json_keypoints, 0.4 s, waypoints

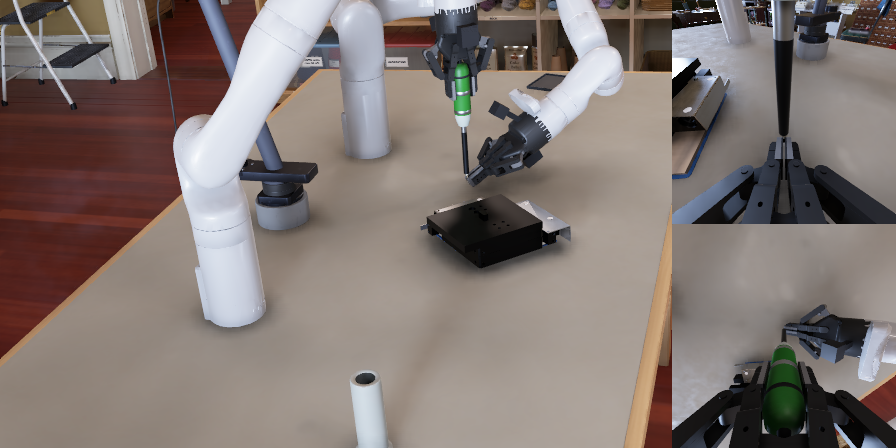R 320 149 219, 1 -2 -100, 77 64 0, 31. L 339 165 34, -68 -57 -47, -64 77 0, 2. Camera 810 -1582 851, -36 82 -44, 93 35 -12
{"right": {"points": [318.8, 151.2, 338.6, 300.9, 132.7, 218.7, 339.7, 165.2, 218.6]}, "left": {"points": [419.9, 233.4, 90.5, 331.8, 173.7, 33.9, 346.0, 156.8, 33.9]}}

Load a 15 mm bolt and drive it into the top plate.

{"right": {"points": [318.5, 151.1, 337.2, 315.2, 141.1, 217.2, 326.5, 158.0, 217.2]}, "left": {"points": [419.4, 233.5, 90.4, 331.8, 173.1, 34.1, 344.8, 157.8, 33.8]}}
